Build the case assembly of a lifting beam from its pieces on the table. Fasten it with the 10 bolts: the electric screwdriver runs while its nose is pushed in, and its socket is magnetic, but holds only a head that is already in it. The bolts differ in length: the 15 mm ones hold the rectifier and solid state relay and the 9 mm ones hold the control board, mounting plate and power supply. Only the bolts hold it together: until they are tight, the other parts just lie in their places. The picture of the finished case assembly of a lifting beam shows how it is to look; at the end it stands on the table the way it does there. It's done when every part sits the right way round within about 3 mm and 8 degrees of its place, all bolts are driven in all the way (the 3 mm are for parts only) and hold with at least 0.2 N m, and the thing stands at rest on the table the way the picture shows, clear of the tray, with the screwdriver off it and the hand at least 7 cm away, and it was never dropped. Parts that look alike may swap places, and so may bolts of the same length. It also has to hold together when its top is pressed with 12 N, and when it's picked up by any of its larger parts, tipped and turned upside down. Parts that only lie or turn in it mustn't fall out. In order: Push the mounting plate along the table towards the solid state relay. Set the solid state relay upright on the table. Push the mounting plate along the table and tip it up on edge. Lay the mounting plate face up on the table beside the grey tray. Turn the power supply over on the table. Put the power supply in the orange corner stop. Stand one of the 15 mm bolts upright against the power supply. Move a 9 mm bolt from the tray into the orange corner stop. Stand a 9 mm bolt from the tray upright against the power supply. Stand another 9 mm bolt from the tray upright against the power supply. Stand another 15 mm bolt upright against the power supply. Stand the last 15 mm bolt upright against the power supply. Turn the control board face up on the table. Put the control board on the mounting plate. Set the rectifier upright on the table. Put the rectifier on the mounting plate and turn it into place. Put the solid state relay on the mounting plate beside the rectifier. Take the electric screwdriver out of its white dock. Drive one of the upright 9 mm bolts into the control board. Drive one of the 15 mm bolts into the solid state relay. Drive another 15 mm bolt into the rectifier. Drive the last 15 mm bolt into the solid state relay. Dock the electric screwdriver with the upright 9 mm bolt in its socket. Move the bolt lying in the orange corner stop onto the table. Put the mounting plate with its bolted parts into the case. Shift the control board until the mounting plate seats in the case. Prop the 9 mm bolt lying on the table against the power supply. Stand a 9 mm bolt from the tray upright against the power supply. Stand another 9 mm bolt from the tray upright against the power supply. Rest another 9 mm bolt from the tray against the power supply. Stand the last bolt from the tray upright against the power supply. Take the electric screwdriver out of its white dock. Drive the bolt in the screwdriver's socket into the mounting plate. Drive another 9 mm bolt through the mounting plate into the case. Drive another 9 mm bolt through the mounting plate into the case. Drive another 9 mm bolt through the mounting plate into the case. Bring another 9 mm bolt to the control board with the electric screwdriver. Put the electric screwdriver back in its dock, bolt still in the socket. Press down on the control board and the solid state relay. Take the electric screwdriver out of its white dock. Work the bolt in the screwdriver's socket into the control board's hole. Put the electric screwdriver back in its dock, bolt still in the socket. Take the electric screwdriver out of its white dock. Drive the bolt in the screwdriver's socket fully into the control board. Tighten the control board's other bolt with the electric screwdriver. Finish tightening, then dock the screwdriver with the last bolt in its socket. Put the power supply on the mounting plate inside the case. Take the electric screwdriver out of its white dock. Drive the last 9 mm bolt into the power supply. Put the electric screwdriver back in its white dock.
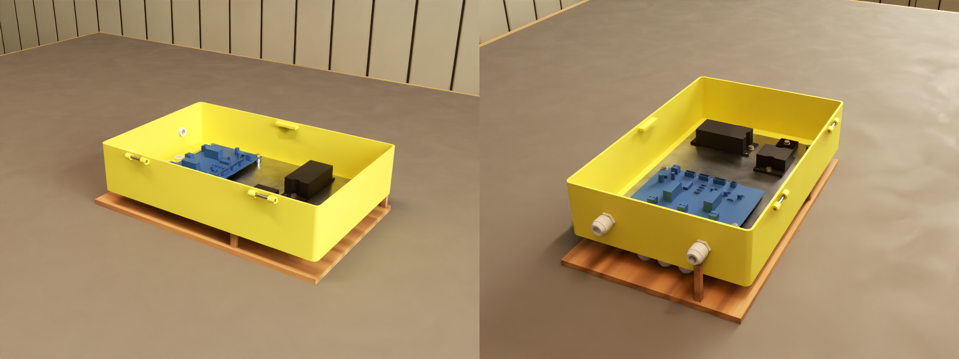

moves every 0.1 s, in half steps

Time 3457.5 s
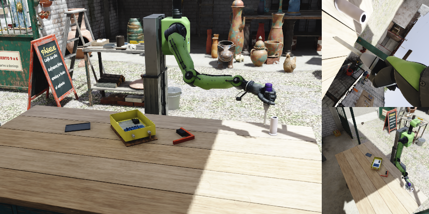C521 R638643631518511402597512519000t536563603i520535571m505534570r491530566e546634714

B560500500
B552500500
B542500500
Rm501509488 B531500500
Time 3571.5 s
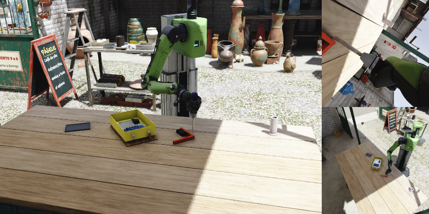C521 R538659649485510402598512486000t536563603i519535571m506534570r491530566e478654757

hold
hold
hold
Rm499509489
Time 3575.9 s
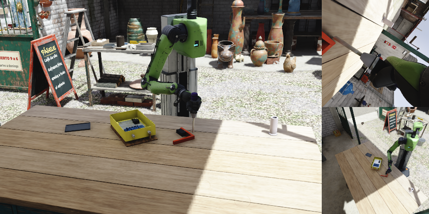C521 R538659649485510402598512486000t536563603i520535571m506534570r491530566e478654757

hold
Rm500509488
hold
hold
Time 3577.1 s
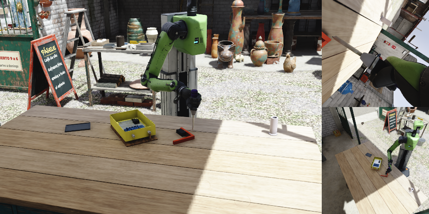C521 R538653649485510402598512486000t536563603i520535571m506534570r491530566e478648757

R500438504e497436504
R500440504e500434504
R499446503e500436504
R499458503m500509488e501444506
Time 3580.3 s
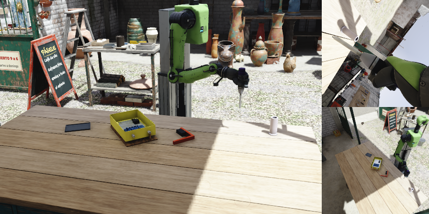C521 R613630666519506402597511520000t536563603i520535571m505534570r491530566e524641750

R518498516503500501500 B500500582
Rm500509488 B500500580
R497500504 B500500577
R488500497 B500500572
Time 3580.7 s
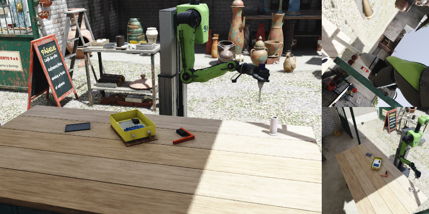C521 R647630688541506409590512542000t536563603i520535571m505534570r491530566e542641749

R480500490502500499500 B500500565
R472498482 B500500555
R463498473502500499500 B500500545
R459498464 B500500535
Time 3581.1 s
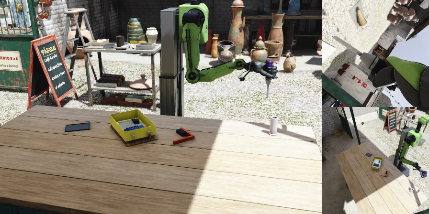C521 R662630702556506417582511556000t536563603i520535571m505534570r491530566e547640743

R458500458i502511485 B500500523
R459498455504500503500 B500500511
R461496454504500505500 B494500503
R467494463504500505500 B482500499
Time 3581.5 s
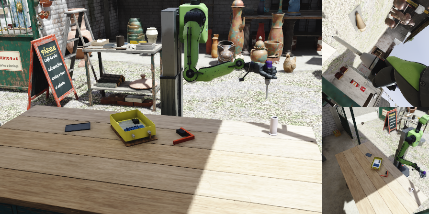C521 R659630698559508420579511560000t536563603i520535571m505534570r491530566e540634730

R474494477m501509489 B467500499
R478492491502502504500 B455500499
R485494501501502502500 B445500500
R495496503 B439500499
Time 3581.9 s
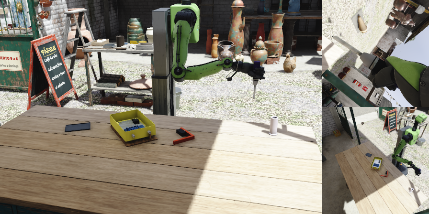C521 R639629699558510419580512559000t536563603i520535571m506534570r491530566e521630729

Rr498511487 B437500500
B440500500
B447500500
Rm500510489 B458500500
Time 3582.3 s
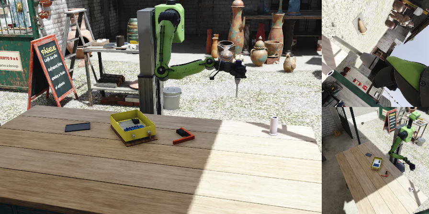C521 R615629705558509419580512559000t536563603i520535571m506534570r491530566e497630735

Rr499511487 B472500500
Ri501511485 B487500500
R501504497 B497500495
R496502491502500504500 B501500487
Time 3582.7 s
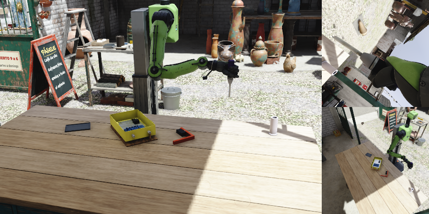C521 R608629707558510419580512559000t536563603i519535571m506534570r491530566e490630737

R484498481503502505500m499509489 B501500476
R471494472505502506500 B500500466
R467494467506504508500 B500500456
R469496466506506508500r500511487 B500500447
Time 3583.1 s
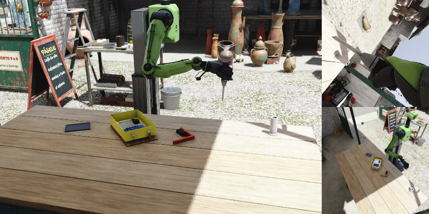C521 R592629692549513414585514550000t536563603i519535571m505534570r491530566e478625731

R472496469506506508500 B500500439
R473496475506506508500i502511485m500509488 B500500432
R473494480505506506500 B500500426
R474494483505506506500 B500500421
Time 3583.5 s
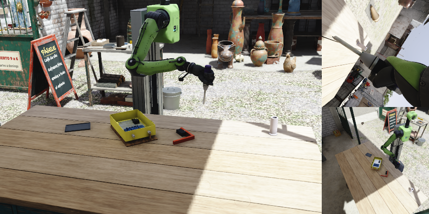C521 R559628670527518405594516530000t536563603i519535571m505534570r491530566e455617730

R477496489505506506500 B500500418
R481498493504506505500m501509489 B500500415
R488498497504504503500 B500500415
B500500415
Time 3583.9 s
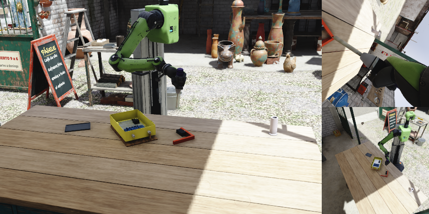C521 R516628658499521402598518503000t536563603i519535571m506534570r491530566e430613740

B500500417
R503498505r499511487 B500500421
R508498507500498500500 B500500426
R515500508499496498500m500509489 B500500432
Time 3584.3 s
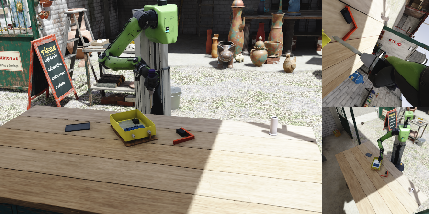C521 R477628658477520405596518481000t536563603i519535571m506534570r491530566e412614757

R519500508497494499500 B500500438
R523502507497494499500 B500500446
R529502506496494497500 B500500455
R535502508495492498500i502511485 B500500465
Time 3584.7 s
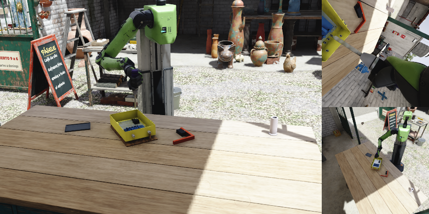C521 R455629663466517408594516468000t536563603i519535571m506534570r491530566e406619773

R541502507495492498500 B500500475
R543502506495494498500 B500500485
R545502505495494498500
R542504505495494498500m499509489
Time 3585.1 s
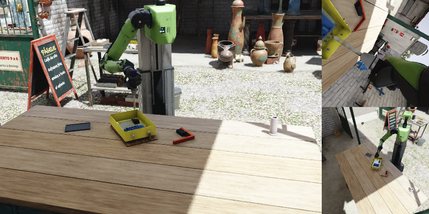C521 R455629665465512407593513467000t536563603i520535571m506534570r491530566e412626779

R533502504495496498500
R520500506r498511487
hold
R501500506
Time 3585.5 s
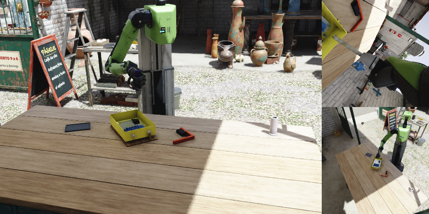C521 R461629665467510406594512468000t536563603i520535571m505534570r491530566e418630780

hold
Rm500509489r499511487
hold
hold
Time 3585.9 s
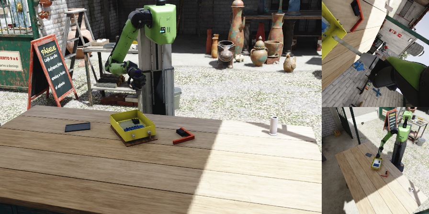C521 R461629665467510406594512468000t536563603i520535571m505534570r491530566e418630780

R501498502
Rm501509489
R501502502r500511487
R500504504
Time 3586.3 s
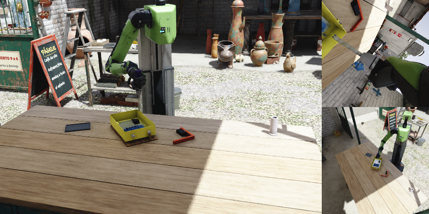C521 R461629665467510406594512468000t536563603i520535571m506534570r491530566e419631780

R500504504
Ri502511486
hold
hold
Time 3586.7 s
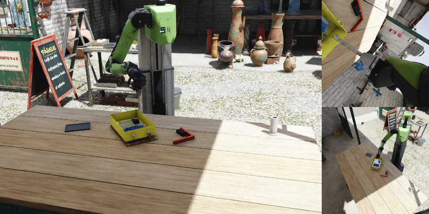C521 R461630665467510406594512468000t536563603i520535571m506534570r491530566e419631780

Rm500509489
hold
hold
Rr499511487
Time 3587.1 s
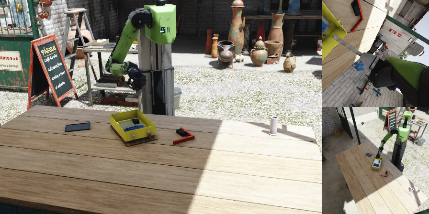C521 R461630665467510406594512468000t536563603i520535571m506534570r491530566e419631780

R499500498
R502502481502504499500m499509489
R510510464502508499500
R524524458502506499500
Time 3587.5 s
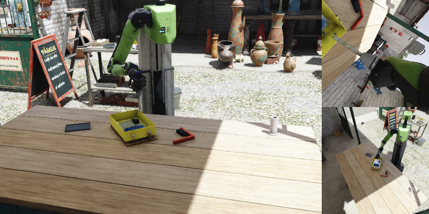C521 R461631661464509407593511465000t536563603i520535571m505534570r491530566e424633777

R535540461501504497500
R533552476
R524558489502500499500i502510485
R513556500502498499500
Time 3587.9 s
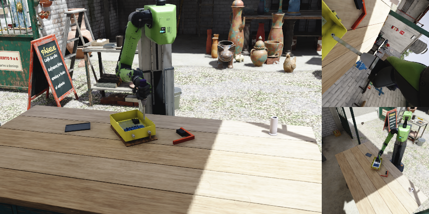C521 R467641654463510408593511464000t536563603i520535571m505534570r491530566e437637774

R507548506m500509489
R503536507
R503526507
R503520507r498511488
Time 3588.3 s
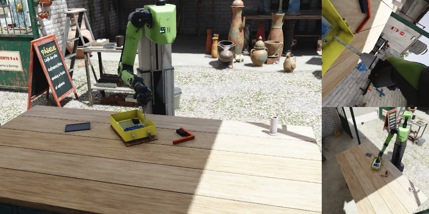C521 R468649654464510407593511465000t536563603i520535571m505534570r491530566e439638775

R501516506502500499500
hold
hold
hold
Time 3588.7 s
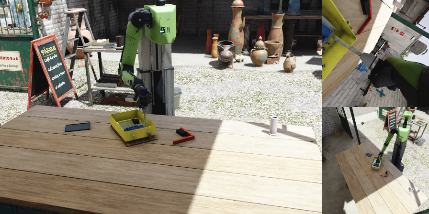C521 R468651654464510407593510465000t536563603i520535571m505534570r491531566e439638776

Rm501509489
Rr499510487
hold
hold
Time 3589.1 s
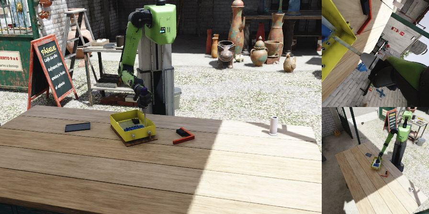C521 R468651654464510407593511465000t536563603i520535571m506534570r491530566e439638776

Rr500511487
hold
hold
Rm500509489
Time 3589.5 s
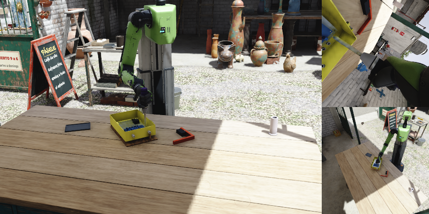C521 R468651654464510407593511465000t536563603i520535571m506534570r491530566e439638776

hold
hold
hold
hold
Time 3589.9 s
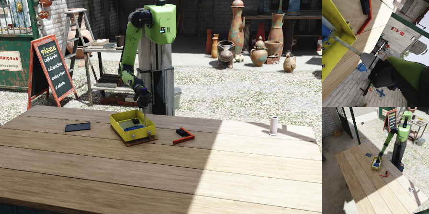C521 R468651654464510407593511465000t536563603i520535571m506534570r491530566e439638776

Rm499509489
hold
Rr499510487
hold
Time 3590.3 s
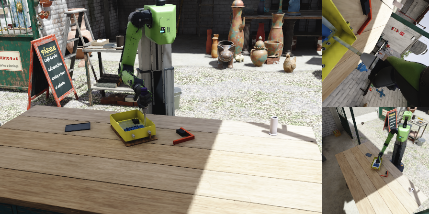C521 R468651654464510407593511465000t536563603i520535571m505534570r491530566e439638776

hold
hold
hold
hold
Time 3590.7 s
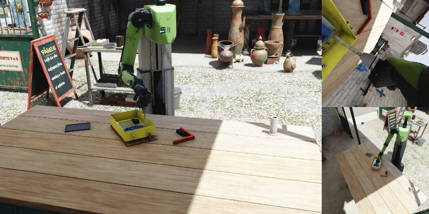C521 R468651654464510407593511465000t536563603i520535571m505534570r491530566e439638776

hold
Ri501510485m500510489
hold
hold
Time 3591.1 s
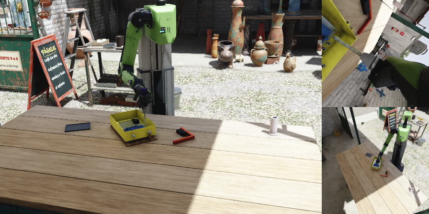C521 R468651654464510407593511465000t536563603i519535571m505534570r491530566e439638776

hold
hold
Rm501509489
hold
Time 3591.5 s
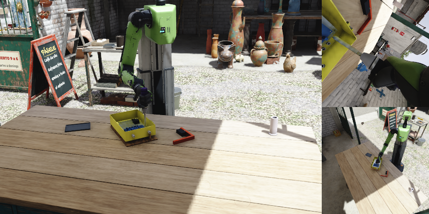C521 R468651654464510407593511465000t536563603i519535571m505534570r491530566e439638776

Ri502510485
hold
hold
hold
